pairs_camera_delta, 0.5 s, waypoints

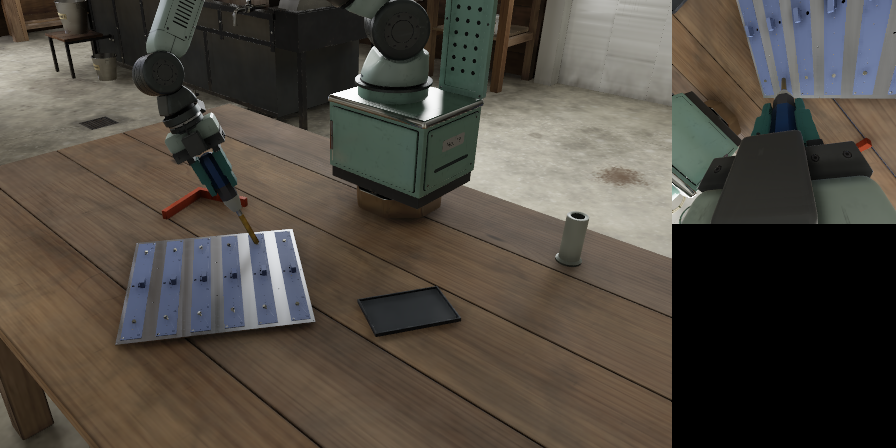R -213 -76 1111, 41 81 41, -90 44 4, 31. Camera 609, 0 -88 -48

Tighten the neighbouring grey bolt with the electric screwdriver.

position x=-10 y=-7 z=-9 rotation rx=+1.0 ry=+0.2 rz=-0.5 grip=-31
